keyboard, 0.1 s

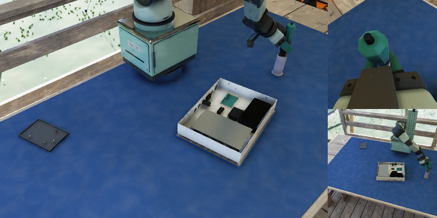R 494 697 1135, 72 67 16, 22 -1 -97, 38. Camera 830, 0 68 74, 100 0 0

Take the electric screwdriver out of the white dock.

> d1 r2 x38
